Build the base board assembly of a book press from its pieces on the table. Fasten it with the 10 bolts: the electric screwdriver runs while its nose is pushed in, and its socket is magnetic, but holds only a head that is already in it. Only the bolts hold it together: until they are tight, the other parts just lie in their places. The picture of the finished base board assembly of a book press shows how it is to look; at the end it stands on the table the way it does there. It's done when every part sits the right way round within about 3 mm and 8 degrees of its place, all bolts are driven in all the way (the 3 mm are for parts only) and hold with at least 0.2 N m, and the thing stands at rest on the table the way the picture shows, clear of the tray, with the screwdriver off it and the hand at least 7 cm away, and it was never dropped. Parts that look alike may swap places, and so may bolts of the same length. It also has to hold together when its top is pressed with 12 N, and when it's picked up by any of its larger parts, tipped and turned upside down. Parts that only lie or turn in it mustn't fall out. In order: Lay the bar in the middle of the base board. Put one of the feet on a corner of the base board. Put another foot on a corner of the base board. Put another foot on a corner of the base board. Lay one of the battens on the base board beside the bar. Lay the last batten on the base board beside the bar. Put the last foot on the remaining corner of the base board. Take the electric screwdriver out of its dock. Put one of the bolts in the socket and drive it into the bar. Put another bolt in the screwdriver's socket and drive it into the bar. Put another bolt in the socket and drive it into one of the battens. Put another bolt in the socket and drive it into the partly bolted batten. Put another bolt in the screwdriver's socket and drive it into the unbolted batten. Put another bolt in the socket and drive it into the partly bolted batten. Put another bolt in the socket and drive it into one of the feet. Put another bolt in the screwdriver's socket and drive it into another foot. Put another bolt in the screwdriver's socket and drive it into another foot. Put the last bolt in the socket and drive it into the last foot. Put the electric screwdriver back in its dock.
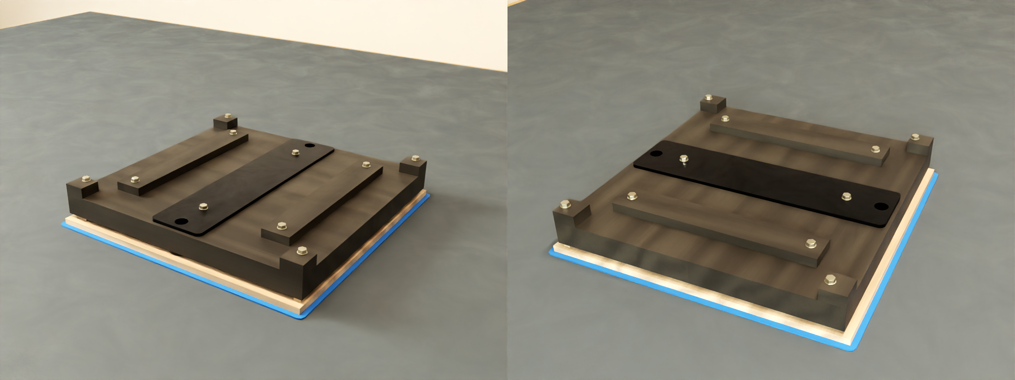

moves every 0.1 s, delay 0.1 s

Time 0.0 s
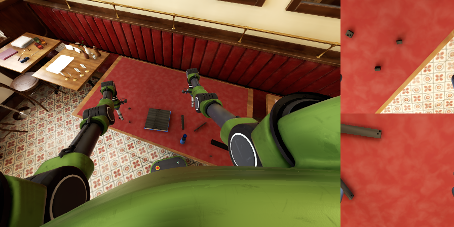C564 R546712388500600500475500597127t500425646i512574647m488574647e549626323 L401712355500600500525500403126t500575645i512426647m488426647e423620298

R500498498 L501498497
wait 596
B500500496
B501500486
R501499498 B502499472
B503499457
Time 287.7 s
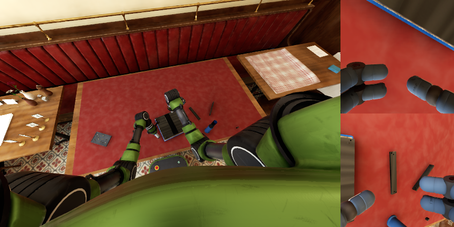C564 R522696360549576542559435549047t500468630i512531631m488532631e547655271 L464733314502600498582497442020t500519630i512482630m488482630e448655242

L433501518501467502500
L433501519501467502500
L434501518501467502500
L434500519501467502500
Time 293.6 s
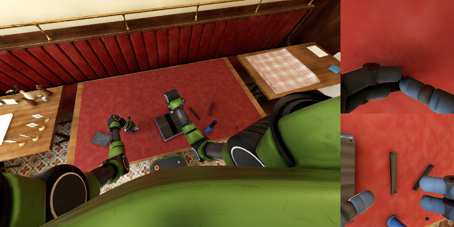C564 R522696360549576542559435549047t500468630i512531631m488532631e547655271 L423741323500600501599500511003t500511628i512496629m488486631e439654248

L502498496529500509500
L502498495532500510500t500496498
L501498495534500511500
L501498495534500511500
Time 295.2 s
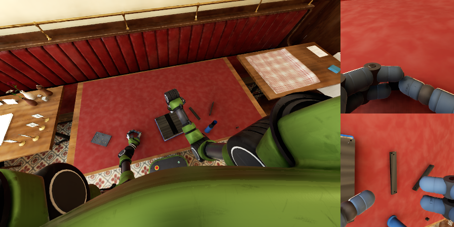C564 R522696361549576542559435549047t500468630i512531631m488532631e547655271 L423741322470528591595520525001t500510628i512497629m488487631e454656221

hold
L500501499
hold
Lt500499499m500502499
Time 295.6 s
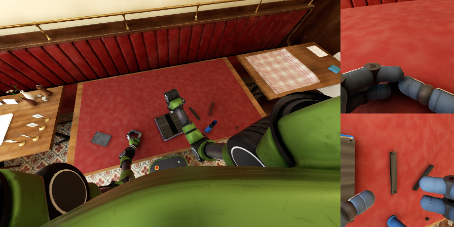C564 R522696361549576542559435549047t500468630i512531631m488532631e547655271 L423742322470525592595520526001t500510628i512497629m488487631e452656223

Lt500501500m500499500
Lt500502500i500498500m500498500
Lt500503500i500496500m500496500
Lt500508501i500487501m500493500
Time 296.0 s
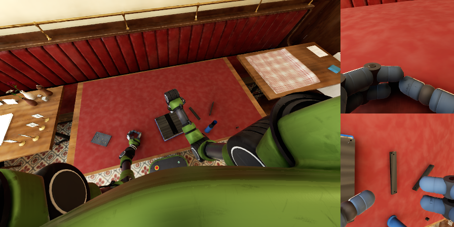C564 R522696361549576542559435549047t500468630i512531631m488532631e547655271 L423742322470525592595520526002t500511628i512497629m488486631e452656223

Li500486501m500495500
Lt500506501i500489502m500498500
Li500494501
Li500497501
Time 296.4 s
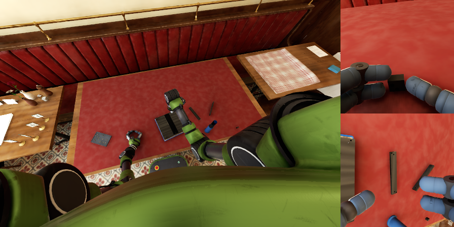C564 R522696361549576542559435549047t500468630i512531631m488532631e547655271 L423742322470525592595520526019t500518629i512484630m488480631e452656223

hold
hold
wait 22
L501498500498500500500t500506500i500495500m500495500
L501495500494501499500t500508500i500493500m500493500
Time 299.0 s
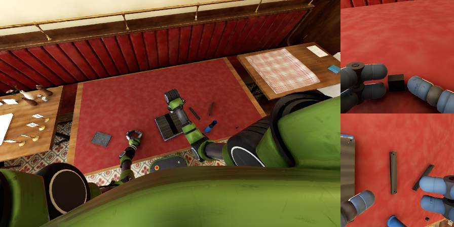C564 R522696361549576542559435549047t500468630i512531631m488532631e547655271 L423742322470526592595520526023t500521629i512481631m488480631e452656223

L501490500487503498500
L501488500478505497500i500496500
L499487501469507496500
L499488501463507495500
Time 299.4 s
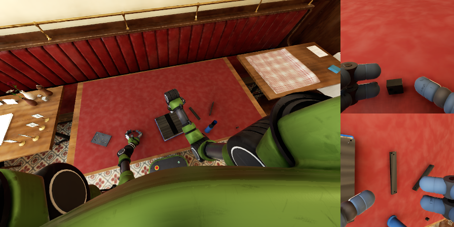C564 R522696361549576542559435549047t500468630i512531631m488532631e547655271 L423740323474539588596520519036t500527629i512475631m488474631e455656219

L497489501459507495500
L496490501457507495500
L496490501457507495500
L496491501457508495500
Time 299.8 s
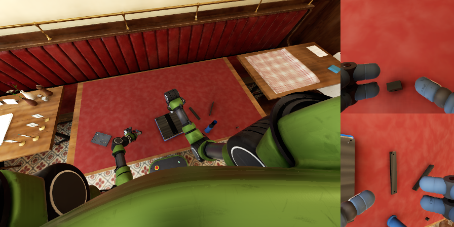C564 R522696361549576542559435549047t500468630i512531631m488532631e547655271 L423738323485573567598518502036t500527629i512474631m488474631e455656218

L497491502457508495500
L498491503457508494500
L499491504459508494500
L500492503465507495500
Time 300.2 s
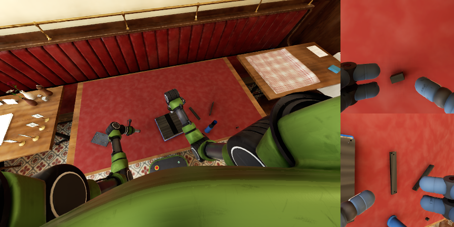C564 R522696361549576542559435549047t500468630i512531631m488532631e547655271 L423736323496597525599508486036t500527629i512474631m488474631e444656237

L501493502473505496500
L501495501483503498500
L501497500491502499500
hold
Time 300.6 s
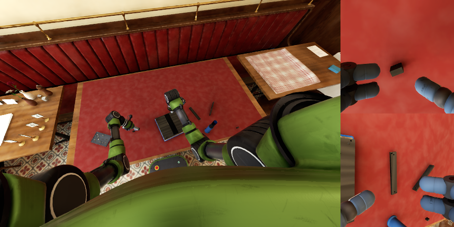C564 R522696360549576542559435549047t500468630i512531631m488532631e547655270 L423734323500600502598501480036t500527629i512474631m488474631e440654248

hold
hold
hold
hold
hold
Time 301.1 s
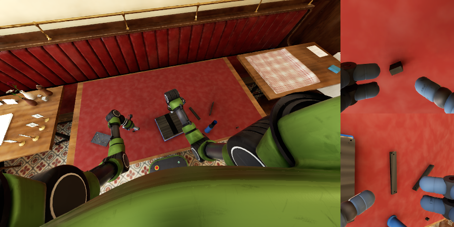C564 R522696360549576542559435549047t500468630i512531631m488532631e547655271 L423734323500600500598500480036t500527629i512474631m488474631e439653250

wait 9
L499500500
L491505504
L483511508
L477517510
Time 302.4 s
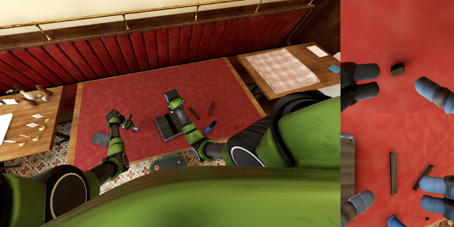C564 R522696360549576542559435549047t500468630i512531631m488532631e547655271 L421736324500600501598500480036t500527629i512474631m488474631e437653253

L477520510499500500500
L483520507
L491519503
L497513500
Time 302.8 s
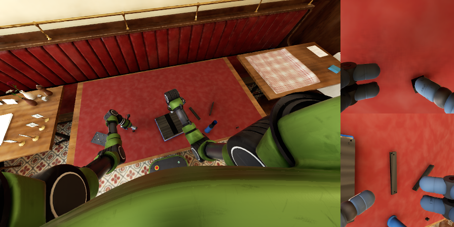C564 R522696360549576542559435549047t500468630i512531631m488532631e547655270 L415742326500600500598500480036t500527629i512474631m488474631e433649260

L500507498
L501502496
L501500495
L502499494
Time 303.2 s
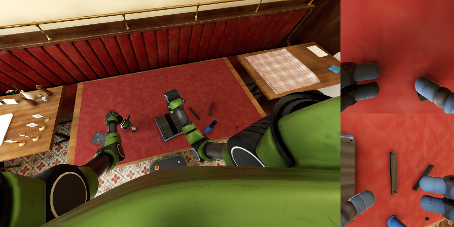C564 R522696360549576542559435549047t500468630i512531631m488532631e547655271 L415744326500600500598500480036t500527629i512474631m488474631e432649261

L502499493
L503499493
L503499493
L502499494
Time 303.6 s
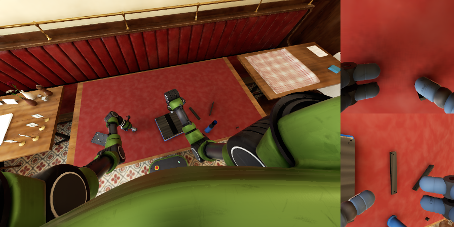C564 R522696360549576542559435549047t500468630i512531631m488532631e547655271 L416744324500600500598500480036t500527629i512474631m488474631e433650259

L502498494
L502494494
L503488495
L510483494
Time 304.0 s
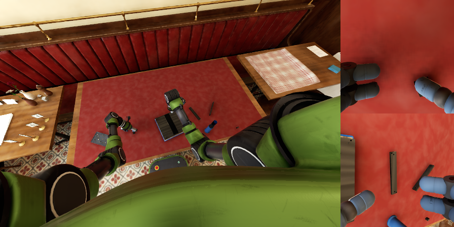C564 R522696360549576542559435549047t500468630i512531631m488532631e547655271 L416743323500600500598500480036t500527629i512474631m488474631e434651257

L517481493
L522482491
L522484492
L516489494
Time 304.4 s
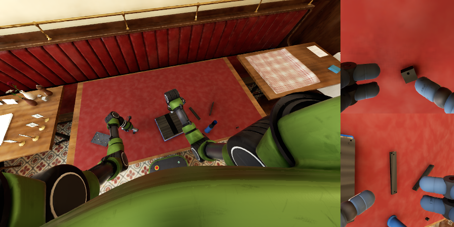C564 R522696360549576542559435549047t500468630i512531631m488532631e547655271 L421737321500600500598500480036t500527629i512474631m488474631e438653250

hold
hold
hold
hold
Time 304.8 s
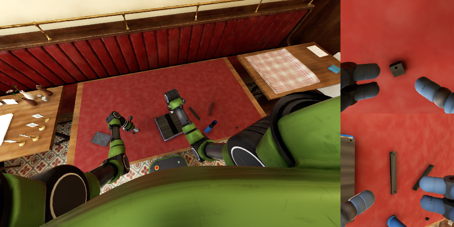C564 R522696360549576542559435549047t500468630i512531631m488532631e547655271 L423736320500600500598500480036t500527629i512474631m488474631e440654249

hold
hold
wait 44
L501500499501498500500t500495500i500505500m500505500
L500502498501493500500
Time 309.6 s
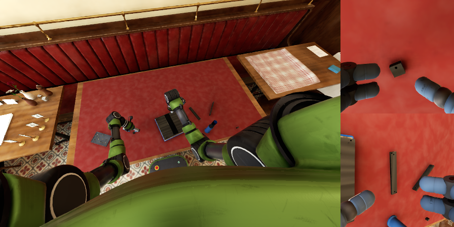C564 R522696360549576542559435549047t500468630i512531631m488532631e547655271 L423736320500600500598500480036t500527629i512474631m488474631e440654249

L500505497501486500500i500505500m500505500
L500507496500480500500t500495501i500504500m500505500
L500508496500477500500t500498499i500501499m500502499
L500509496501475500500t500495498i500504499m500504498
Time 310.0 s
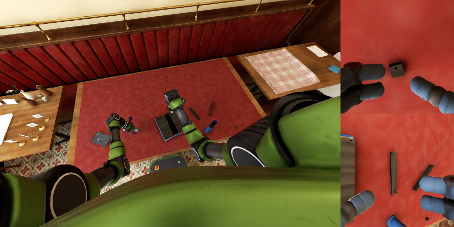C564 R522696360549576542559435549047t500468630i512531631m488532631e547655271 L423737319500600500600500494024t500521630i512480631m488480631e440654247

L500509496501475500500t500493496i500506498m500506497
L500510496501476500500t500492497i500507498m500506498
L499511497500478500500m500505499
L500513497500484500500t500504503i500497502m500497502
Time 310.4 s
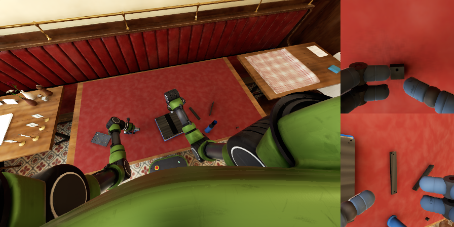C564 R522696360549576542559435549047t500468630i512531631m488532631e547655271 L423741319500600500597500522010t500513626i512486628m488486628e442655242

L500513498
L500510499t500506503
hold
Li500499500
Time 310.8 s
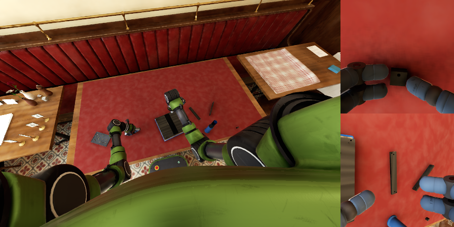C564 R522696360549576542559435549047t500468630i512531631m488532631e547655271 L423744318500600500595500530019t500519629i512482631m488483630e442655242

Lt500495500i500505500m500505500
L501499499t500495500
Li500505500
Lt500495500i500505500m500505500
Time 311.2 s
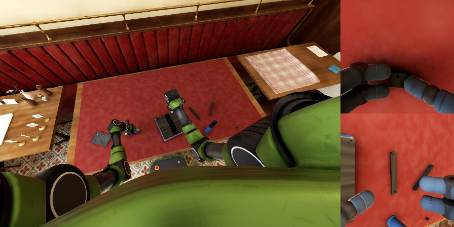C564 R522696360549576542559435549047t500468630i512531631m488532631e547655271 L423745318500600500595500530012t500515629i512486631m488486630e442655242

Lt500499500i500501500m500501500
Lt500497498i500502498m500502499
Li500502498m500502498
Lt500497498i500504498m500504498
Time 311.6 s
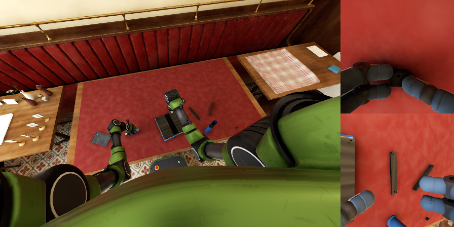C564 R522696360549576542559435549047t500468630i512531631m488532631e547655271 L423745318500600500595500530009t500513628i512487631m488487631e442655242

Lt500497499
Lt500497499
Lt500496498i500504498
L500497499t500495498i500505498m500504498
L500492499m500505498
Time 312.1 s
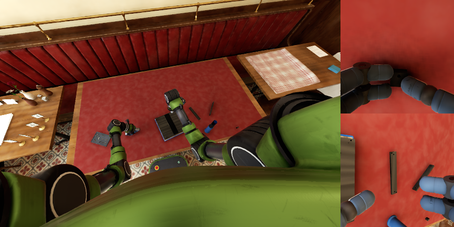C564 R522696361549576542559435549047t500468630i512531631m488532631e547655271 L423744318500600500595500530008t500513628i512487630m488487630e442655242

L500485499
L501478499t500494496i500506497
L501473499t500493496m500505497
L501471499t500492495m500506497
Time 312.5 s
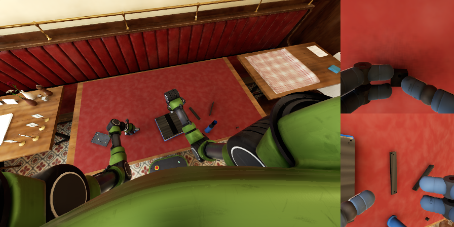C564 R522696360549576542559435549047t500468630i512531631m488532631e547655271 L423740318500600500595500530008t500513629i512488631m488488631e443656239

L500470499
L500472500
L500480500
hold
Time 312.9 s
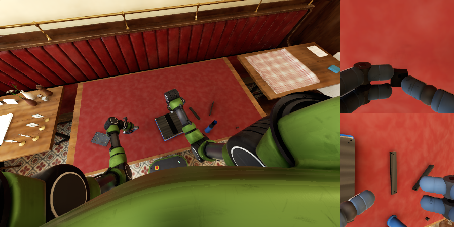C564 R522696360549576542559435549047t500468630i512531631m488532631e547655271 L423732318500600500595500530008t500513629i512488631m488488630e444656238

hold
hold
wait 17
R500498499
R500491499
